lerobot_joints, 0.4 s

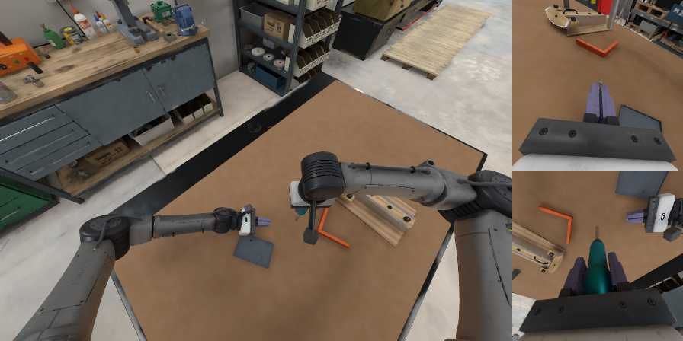R joints 79 39 -81 129 84 -101 89, 387 -136 304, 2 -6 -100, 0 100 -6, 34. L joints 52 31 -102 95 -1 15 -133, 389 -40 75, 1 -96 -26, -100 -1 0, 2. Torso joints 395. Base. Head 0 60. Camera 227 0 768, 50 0 -87, 0 -100 0
{"right_j1.pos": 79.0, "right_j2.pos": 39.2, "right_j3.pos": -80.7, "right_j4.pos": 128.9, "right_j5.pos": 83.6, "right_j6.pos": -100.9, "right_j7.pos": 88.6, "right_grip.pos": 36, "left_j1.pos": 51.5, "left_j2.pos": 30.8, "left_j3.pos": -102.2, "left_j4.pos": 94.9, "left_j5.pos": -0.9, "left_j6.pos": 15.3, "left_j7.pos": -132.8, "left_grip.pos": 2, "t1.pos": 395.4, "forward.pos": 0.0, "left.pos": 0.0, "turn_left.pos": 0.0, "pan.pos": 0.1, "tilt.pos": 59.9}

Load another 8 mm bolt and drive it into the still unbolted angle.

{"right_j1.pos": 79.3, "right_j2.pos": 29.9, "right_j3.pos": -81.3, "right_j4.pos": 124.9, "right_j5.pos": 82.8, "right_j6.pos": -98.3, "right_j7.pos": 93.5, "right_grip.pos": 0, "left_j1.pos": 52.3, "left_j2.pos": 30.1, "left_j3.pos": -102.6, "left_j4.pos": 95.3, "left_j5.pos": -0.8, "left_j6.pos": 14.6, "left_j7.pos": -132.1, "left_grip.pos": 0, "t1.pos": 391.8, "forward.pos": 0.0, "left.pos": -0.1, "turn_left.pos": 0.0, "pan.pos": 0.1, "tilt.pos": 59.9}
